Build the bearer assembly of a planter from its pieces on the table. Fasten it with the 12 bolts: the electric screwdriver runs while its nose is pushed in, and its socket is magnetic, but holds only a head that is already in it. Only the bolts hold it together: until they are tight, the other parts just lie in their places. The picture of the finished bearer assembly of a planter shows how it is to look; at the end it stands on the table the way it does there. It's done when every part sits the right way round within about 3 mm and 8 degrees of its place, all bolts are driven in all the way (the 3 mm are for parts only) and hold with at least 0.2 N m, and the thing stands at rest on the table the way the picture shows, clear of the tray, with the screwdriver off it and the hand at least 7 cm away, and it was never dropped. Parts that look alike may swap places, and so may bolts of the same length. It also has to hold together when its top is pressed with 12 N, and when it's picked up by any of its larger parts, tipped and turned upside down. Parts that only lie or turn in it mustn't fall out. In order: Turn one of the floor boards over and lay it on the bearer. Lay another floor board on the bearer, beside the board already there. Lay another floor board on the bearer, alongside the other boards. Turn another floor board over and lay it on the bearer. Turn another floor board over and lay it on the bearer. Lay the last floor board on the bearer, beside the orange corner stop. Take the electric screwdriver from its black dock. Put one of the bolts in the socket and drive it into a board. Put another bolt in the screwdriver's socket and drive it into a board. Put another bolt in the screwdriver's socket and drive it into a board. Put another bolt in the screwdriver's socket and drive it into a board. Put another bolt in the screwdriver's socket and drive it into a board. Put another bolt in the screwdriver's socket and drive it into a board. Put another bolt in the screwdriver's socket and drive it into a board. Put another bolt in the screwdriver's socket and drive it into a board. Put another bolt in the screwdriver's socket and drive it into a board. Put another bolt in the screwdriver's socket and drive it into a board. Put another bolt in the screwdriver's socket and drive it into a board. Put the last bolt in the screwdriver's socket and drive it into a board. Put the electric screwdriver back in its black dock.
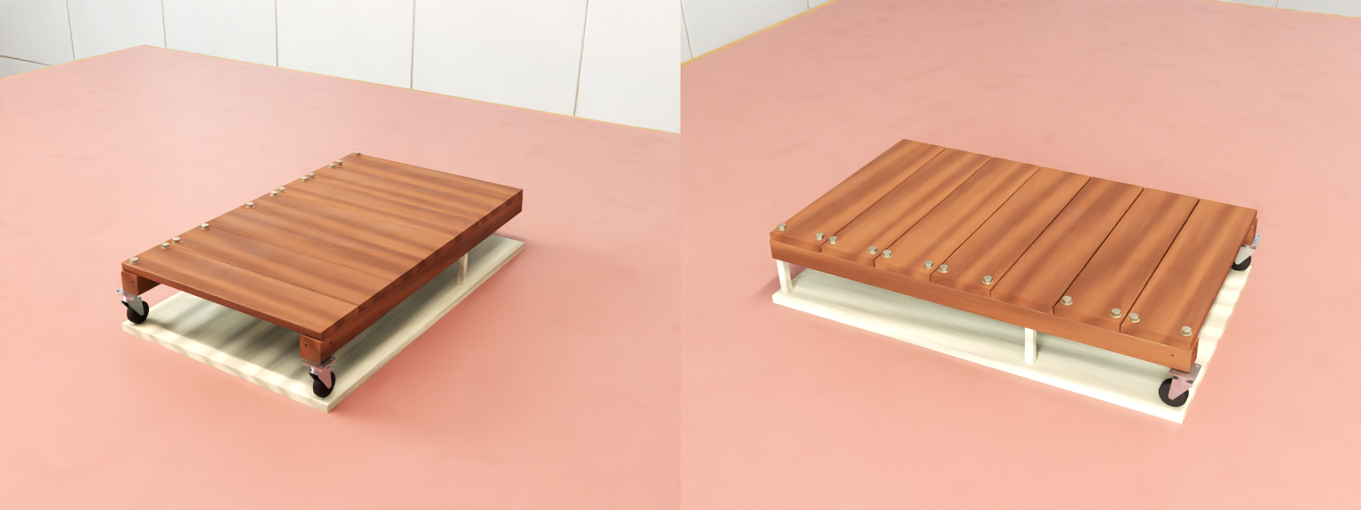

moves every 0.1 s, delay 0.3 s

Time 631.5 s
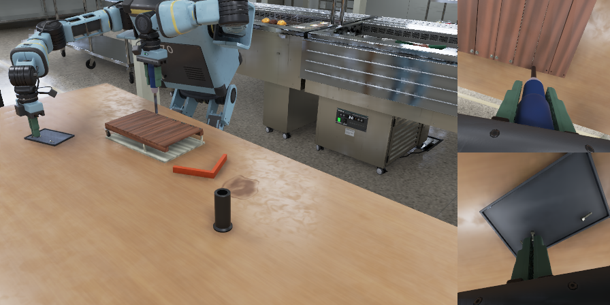C526 R326651592500600500573500432003e325577667 L431612614500600500420500560034e502543586

R500505500 L500505499
R501503501 L500505500
R502501502
R503501502 L501505500
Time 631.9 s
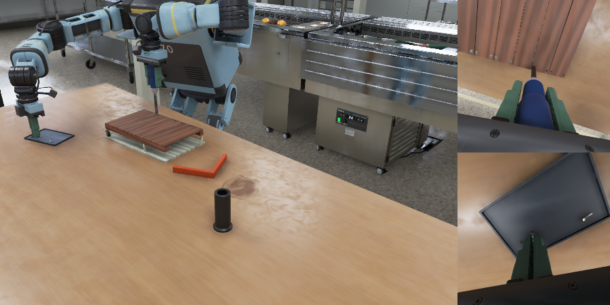C526 R326651592500600500573500432003e325577667 L431612614500600500420500560034e503546585

R503501503
R503500503 L501506499
R503500503
hold
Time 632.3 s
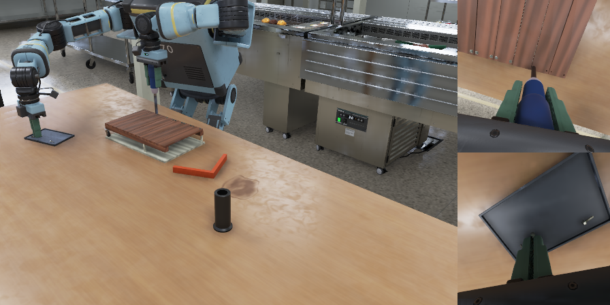C526 R327652593500600500574500432003e325577668 L431612614500600500420500560034e502547585

R501500500500500500506
R500500499
hold
R499502498
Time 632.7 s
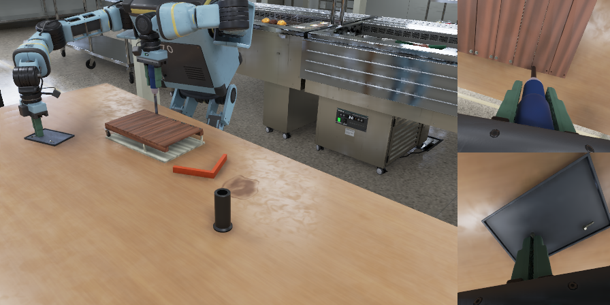C526 R328652594500600500573500432003e324577669 L431612614500600501420500560034e503547585

R499503498
R500503500
R500502500
R499502500 L500506500
